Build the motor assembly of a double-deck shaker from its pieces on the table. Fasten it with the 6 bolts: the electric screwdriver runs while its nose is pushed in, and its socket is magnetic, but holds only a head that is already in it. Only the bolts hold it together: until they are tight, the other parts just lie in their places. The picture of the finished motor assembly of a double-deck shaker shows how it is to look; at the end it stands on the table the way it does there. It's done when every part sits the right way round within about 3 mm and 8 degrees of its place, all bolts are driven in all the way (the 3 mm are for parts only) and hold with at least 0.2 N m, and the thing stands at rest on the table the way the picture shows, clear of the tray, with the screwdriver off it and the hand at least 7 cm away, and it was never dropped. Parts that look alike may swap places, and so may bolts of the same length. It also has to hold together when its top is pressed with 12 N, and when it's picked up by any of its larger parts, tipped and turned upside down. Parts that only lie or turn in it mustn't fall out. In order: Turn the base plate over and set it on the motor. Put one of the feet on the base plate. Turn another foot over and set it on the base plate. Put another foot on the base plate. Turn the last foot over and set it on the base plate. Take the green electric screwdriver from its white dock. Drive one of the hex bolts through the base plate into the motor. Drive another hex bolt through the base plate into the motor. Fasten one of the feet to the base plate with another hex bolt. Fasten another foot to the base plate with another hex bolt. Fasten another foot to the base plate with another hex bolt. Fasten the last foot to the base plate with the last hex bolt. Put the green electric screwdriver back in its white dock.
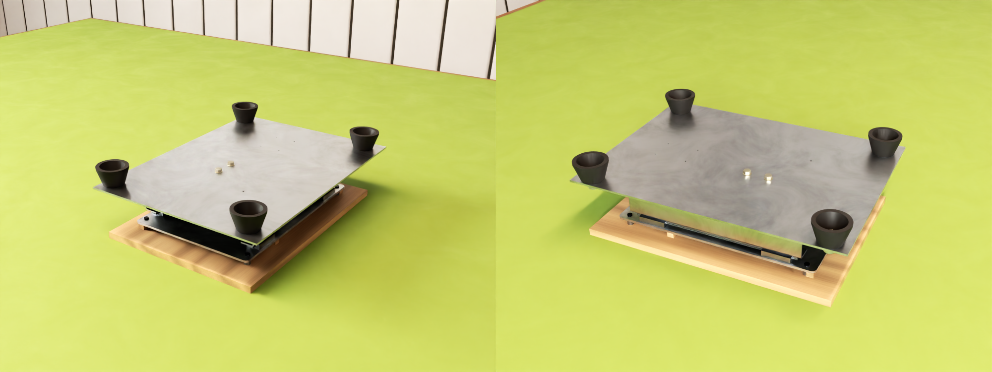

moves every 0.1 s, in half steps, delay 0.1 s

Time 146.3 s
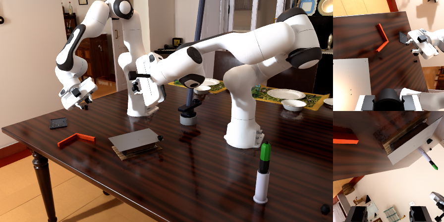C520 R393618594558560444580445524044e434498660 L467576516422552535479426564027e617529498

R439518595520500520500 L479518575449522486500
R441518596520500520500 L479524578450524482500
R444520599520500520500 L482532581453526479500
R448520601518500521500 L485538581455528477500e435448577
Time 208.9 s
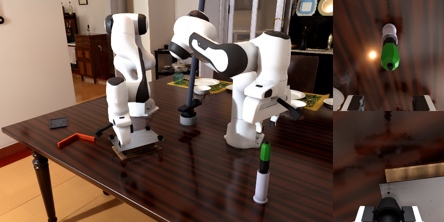C520 R449642522500600501464499593027e451519615 L579594451500600501419500441050e525529557

R500516500
R500512500
R500510500
hold
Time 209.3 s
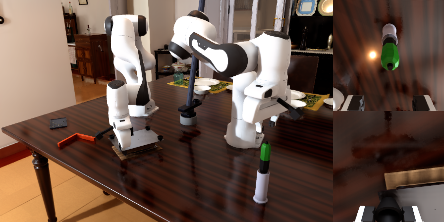C520 R449645522500600501464499593027e451521613 L579594451500600501419500441050e525529557

R500500500500500500515
hold
hold
hold
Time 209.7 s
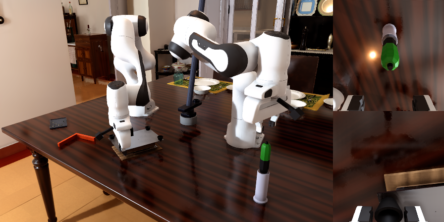C520 R449645522500600501464499593039e451521613 L579594451500600501419500441050e525529557

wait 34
R500498500
R500486500
R499470501
R484450504500508500500
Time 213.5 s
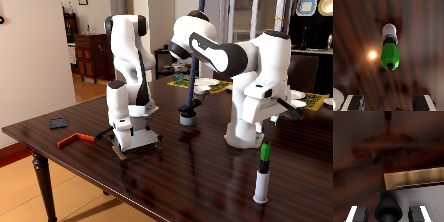C520 R449644522500600501464499593042e451520613 L579594451500600501419500441050e525529557

R466440511503518500500
R434452519503532500500
R408476530504544501500
R394492538506552500500e483488517
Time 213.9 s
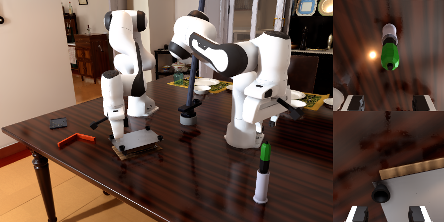C520 R442633524500600501476499597042e449515620 L579594451500600501419500441050e525529557

R395490537504554501500
R395490540504552501500
R394492544506552500497
R397492547504554501500
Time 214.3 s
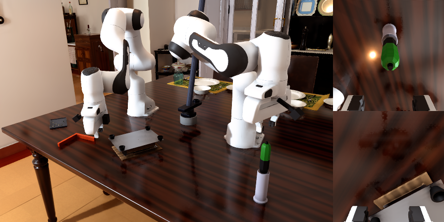C520 R420632532500600505515495599042e445512623 L579594451500600501419500441050e525529557

R400492550506554503500
R403494555507554501497
R404494560507554501500
R408494564506554503497
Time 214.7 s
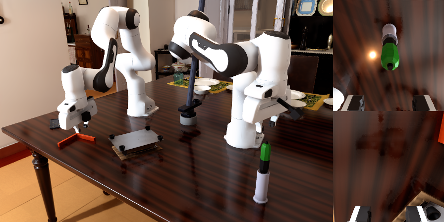C520 R398630543502600508552492585036e440511626 L579594451500600501419500441050e525529557

R410492565506554503500e484494513
R414494570506556503497
R418496574506556503500
R420498581507556501500
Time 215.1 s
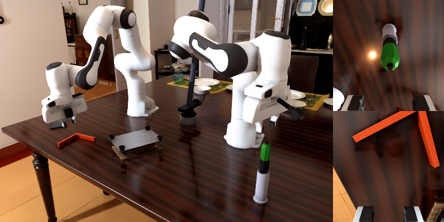C520 R379629557505599510582490556030e436510629 L579594451500600501419500441050e525529557

R422496584507556501500
R428498586507556501500
R432498588507556501500
R437500592508556503500e487498510
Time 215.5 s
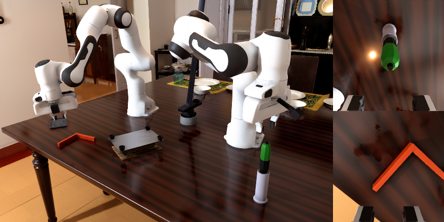C520 R363628574508599512598489517030e432508632 L579594451500600501419500441050e525529557

R441500591508556503500
R448502592508556503500
R449502596507558501500
R456504598508556500500
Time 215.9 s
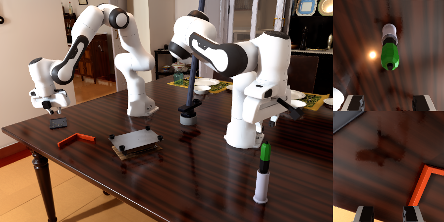C520 R351628594512598513596491475030e428508635 L579594451500600501419500441050e525529557

R461504599510556501500
R465504598510556501500
R466502599510556501500
R473504595508552500500e486504503
